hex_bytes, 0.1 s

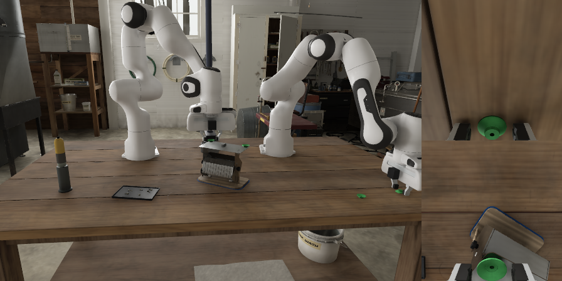R 3 311 1173, 0 100 0, 100 0 9, 41. L 719 459 1005, 0 100 0, 9 0 -100, 43. Camera 473, 0 27 96, 100 -1 0

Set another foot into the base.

8008008008008008007E37FE81080780080080057F
